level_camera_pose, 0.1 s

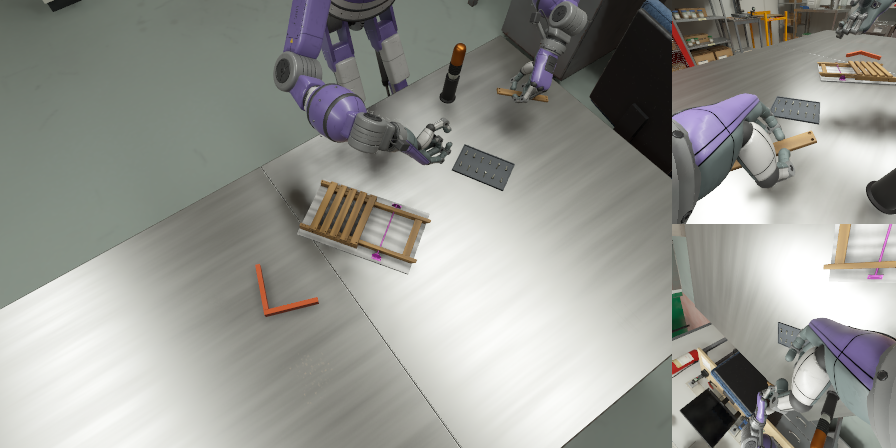R 240 875 668, 88 -6 47, 20 95 -25, 18, tips 17 24 106, 17 70 108, 6 44 74, -10 41 66. L 455 1009 903, -53 85 -1, -3 0 100, 6, tips 17 -33 106, 19 -62 108, 7 -45 63, -10 -43 56. Base. Camera 1100, -3 89 45, 100 3 0
R560719417588494547520595475018t500500500i500500500m500500500r500500500 L614752476447585499497500600006t500500500i500500500m500500500r500500500 B500500500

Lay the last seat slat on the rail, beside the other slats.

R563721422589490544527590465018m500500499 L609745470428569491483496599000t501491496i501509496r500499499
